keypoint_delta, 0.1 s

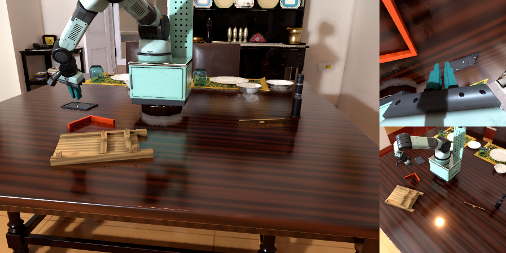R -482 326 1327, -2 88 47, -93 -19 31, 12. Camera 429, 0 33 94, 100 -1 0

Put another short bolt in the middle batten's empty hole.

R480506542501493514499494510
